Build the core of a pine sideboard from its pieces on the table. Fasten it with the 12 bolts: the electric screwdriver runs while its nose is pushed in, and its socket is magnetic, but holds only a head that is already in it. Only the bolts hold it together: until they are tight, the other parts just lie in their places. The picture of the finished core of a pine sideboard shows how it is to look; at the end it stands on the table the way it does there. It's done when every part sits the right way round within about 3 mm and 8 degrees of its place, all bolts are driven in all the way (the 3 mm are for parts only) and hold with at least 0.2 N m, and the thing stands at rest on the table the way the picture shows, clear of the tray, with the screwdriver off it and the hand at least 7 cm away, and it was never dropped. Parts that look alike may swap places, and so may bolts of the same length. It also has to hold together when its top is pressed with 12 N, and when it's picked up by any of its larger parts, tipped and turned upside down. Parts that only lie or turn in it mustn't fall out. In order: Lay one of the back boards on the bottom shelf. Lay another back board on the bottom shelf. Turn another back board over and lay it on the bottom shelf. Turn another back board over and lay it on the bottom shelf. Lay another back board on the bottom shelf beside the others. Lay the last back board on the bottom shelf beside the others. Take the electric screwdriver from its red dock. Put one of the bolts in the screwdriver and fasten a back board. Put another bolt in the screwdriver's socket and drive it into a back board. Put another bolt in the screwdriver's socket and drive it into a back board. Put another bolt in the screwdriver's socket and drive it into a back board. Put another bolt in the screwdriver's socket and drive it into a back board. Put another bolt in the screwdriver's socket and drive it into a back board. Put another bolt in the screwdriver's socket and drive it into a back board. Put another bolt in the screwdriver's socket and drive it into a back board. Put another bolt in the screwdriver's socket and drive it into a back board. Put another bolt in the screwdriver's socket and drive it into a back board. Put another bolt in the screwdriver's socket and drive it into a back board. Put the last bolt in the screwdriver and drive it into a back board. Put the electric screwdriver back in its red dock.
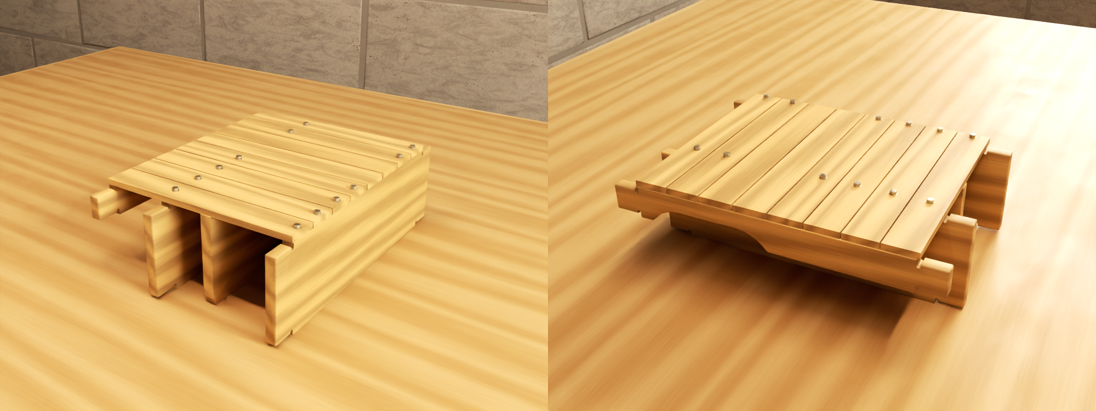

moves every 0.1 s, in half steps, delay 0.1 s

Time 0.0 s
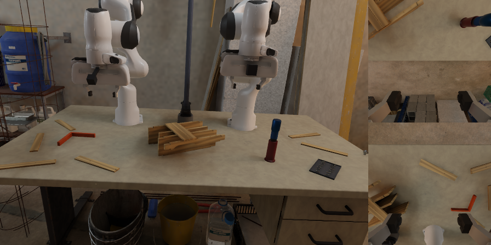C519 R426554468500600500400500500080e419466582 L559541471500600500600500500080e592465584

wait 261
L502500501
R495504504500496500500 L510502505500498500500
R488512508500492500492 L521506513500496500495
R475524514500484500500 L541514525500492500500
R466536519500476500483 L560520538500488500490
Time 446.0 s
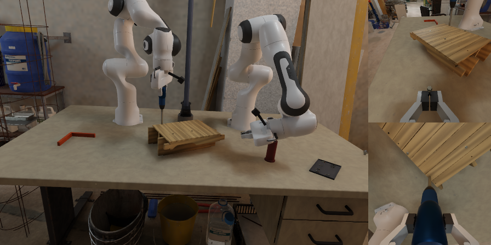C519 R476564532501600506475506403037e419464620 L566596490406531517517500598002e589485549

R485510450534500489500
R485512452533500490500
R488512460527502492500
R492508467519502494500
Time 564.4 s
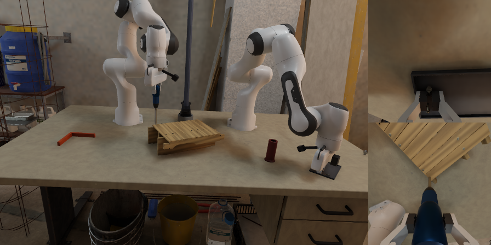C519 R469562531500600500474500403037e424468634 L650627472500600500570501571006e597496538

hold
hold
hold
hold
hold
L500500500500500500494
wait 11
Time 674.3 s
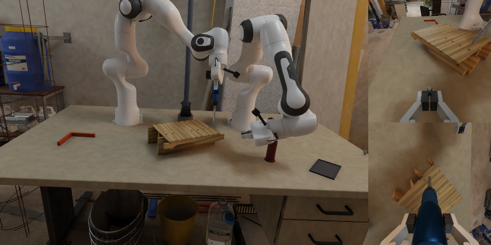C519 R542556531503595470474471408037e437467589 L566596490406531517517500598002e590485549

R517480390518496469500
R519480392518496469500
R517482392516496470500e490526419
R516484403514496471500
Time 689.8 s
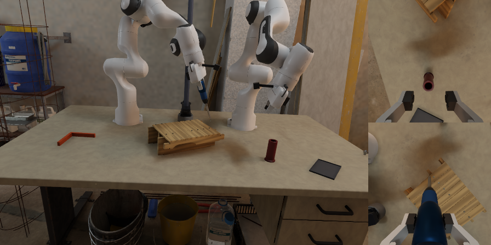C519 R521555539532595494474502403036e432468630 L595568502471595507523500597044e609464607

R448506589 L544470528491502463500
R455510579502498506500 L542478527493502469497
R468514558e467528556 L531490520495502476500
R481516535501500504500 L518502511495502485500
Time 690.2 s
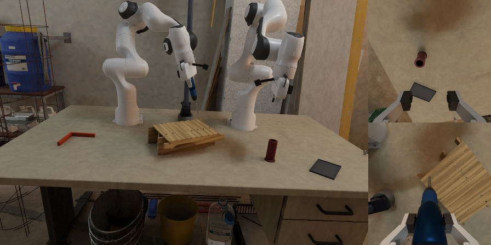C519 R510557556528596494474502403036e422475648 L604562508495600501525500597049e610465618

R490512516 L508510506498502492500
R497504505
hold
hold
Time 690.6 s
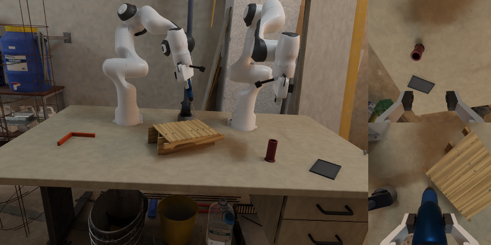C519 R508560559527596495474502403036e422476649 L606563509499600500526500597046e609465619

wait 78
R502500499
R504504499
R504508501
R502508501
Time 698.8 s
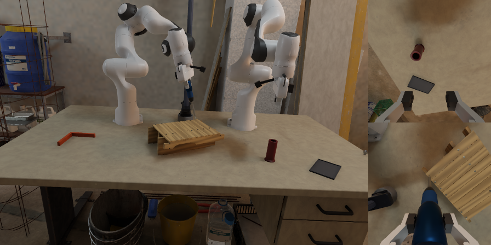C519 R509560559527596495474502403036e422475648 L606563509499600500526500597046e609465619

R502508499
R500506500
R498504501
R496500501
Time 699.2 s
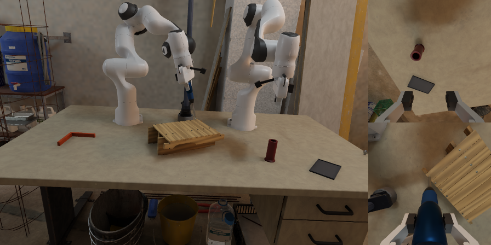C519 R509562559527596495474502403036e423475647 L606563509500600500526500597046e609465619

R496500499
R496500499
R502500499502500506500
R512496498502500512500
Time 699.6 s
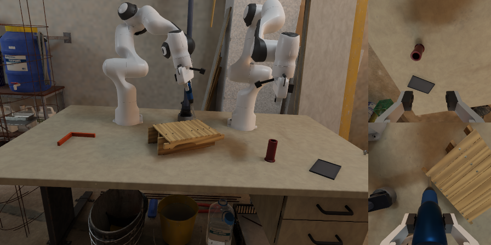C519 R508562559527596495474502403036e423475647 L606563509500600500526500597046e609465619

R524496497504500520500
R534496494505500524500
R538496493506500525500
R538498493506500525500
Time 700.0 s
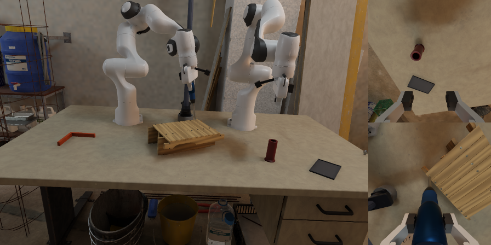C519 R514562558513599497474501403036e431472640 L606563509499600500526500597046e609465619

R532498494504500520500
R522500495504500513500
R512500498502498508500
R504498499 L500500500
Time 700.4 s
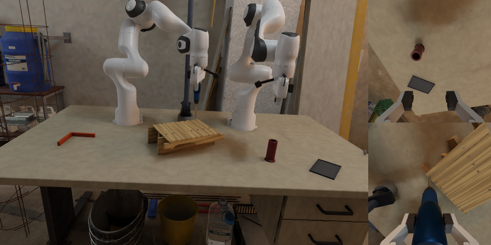C519 R520562557499600500474500403036e437470633 L606563509499600500526500597046e609465619

R502498499500500500500
hold
R500498500
hold
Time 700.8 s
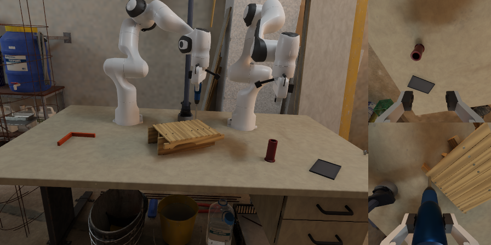C519 R521562557499600500474500403036e437470633 L606563509499600500526500597046e609465619

hold
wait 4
R500500500
R500504500e505502503
R500508500
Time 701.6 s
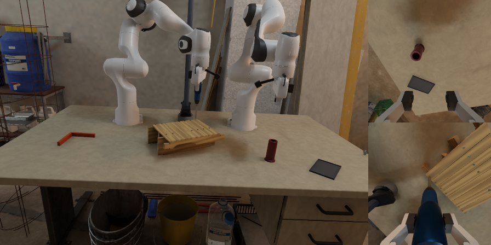C519 R521562557499600500474500403036e438470633 L606563509499600500526500597046e609465619

R500508500
R500510500
R500512500
hold
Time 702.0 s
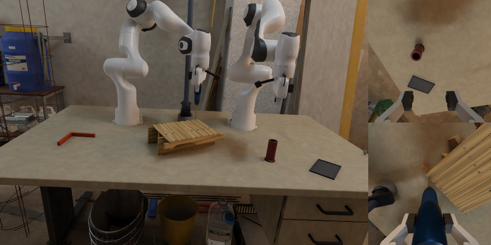C519 R521563557499600500474500403036e438470632 L606563509499600500526500597046e609465619

R498508501
hold
hold
hold
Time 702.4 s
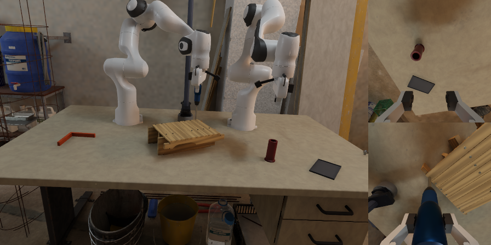C519 R521563557499600501474500403036e438470632 L606563509499600500526500597046e609465619

hold
R498508501
hold
hold
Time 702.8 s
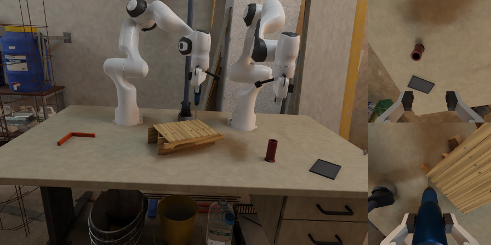C519 R521564557499600501474500403036e438470632 L606563509499600500526500597046e609465619

R501508502
hold
R498508501
hold
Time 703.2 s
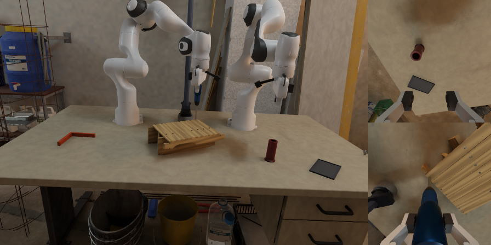C519 R521564557499600500474500403036e438470632 L606563509499600500526500597046e609465619

hold
hold
R498508501
hold
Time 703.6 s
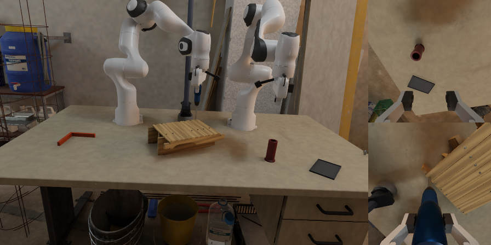C519 R521564557499600501474500403036e438470632 L606563509499600500526500597046e609465619

R498508501
hold
hold
hold
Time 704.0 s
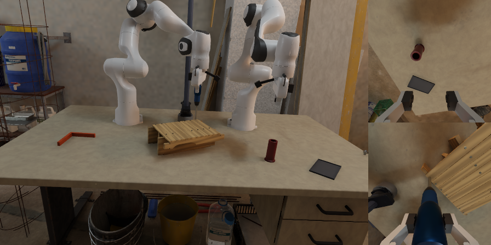C519 R521564557499600501474500403036e438470632 L606563509499600500526500597046e609465619

R498508501
hold
hold
hold
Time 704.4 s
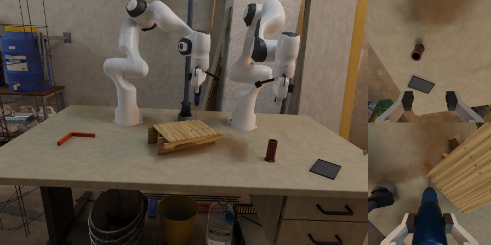C519 R521564557499600500474500403036e438470632 L606563509499600500526500597046e609465619

R501508502
hold
R498508501
hold
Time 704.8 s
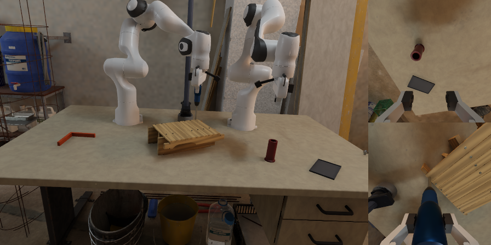C519 R521564557499600500474500403036e438470632 L606563509499600500526500597046e609465619

hold
hold
R500508500
hold
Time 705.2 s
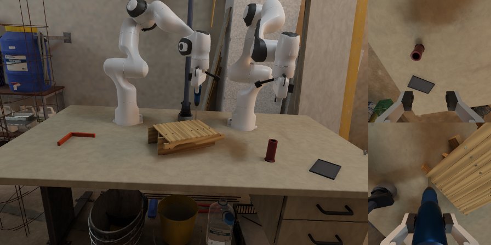C519 R521564557499600501474500403036e438470632 L606563509499600500526500597046e609465619

R498508501
hold
hold
R498510501
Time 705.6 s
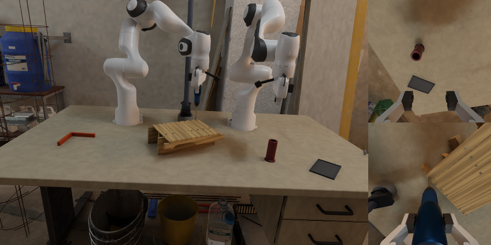C519 R521565557499600501474500403036e438470632 L606563509499600500526500597046e609465619

hold
hold
hold
R498508501
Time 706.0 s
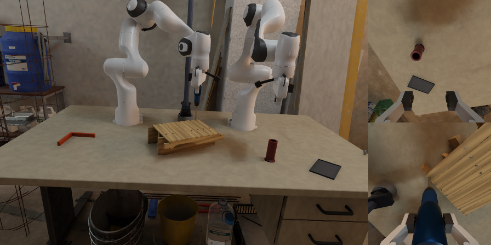C519 R521565557499600500475500403036e438470631 L606563509499600500526500597046e609465619

hold
hold
hold
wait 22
L500498500499502498500
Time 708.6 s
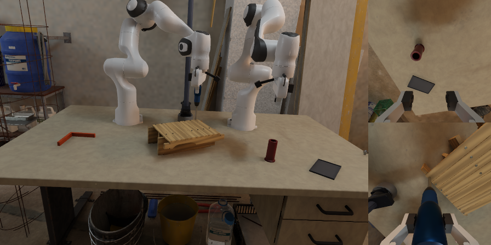C519 R521565557499600501474500403036e438470631 L606563509499600500526500597046e609465619

L500490500499506496500
L499480498498514492503e508504512
L498462494496528489500
R498506499 L493446490493540483506
